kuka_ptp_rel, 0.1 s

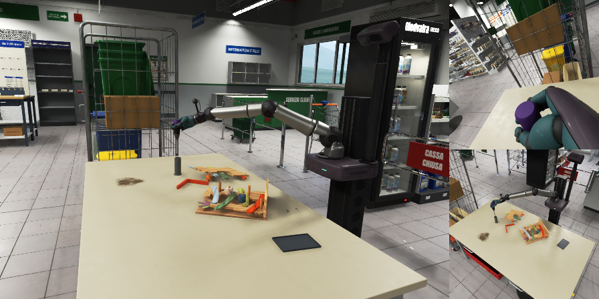R joints 30 67 -29 34 45 16 52, 772 -523 293, 88 1 -48, 0 -100 -1, 3, tips 16 37 123, 23 55 124, 6 55 124, -10 43 56, -22 41 51. Torso joints 641. Base. Camera 1198 1263 573, -38 -90 -22, -92 38 3

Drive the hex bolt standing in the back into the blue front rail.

GRIP(0.0)
SET_thumb({thumb_x 1.7, thumb_y 0.7, thumb_z 0.3})
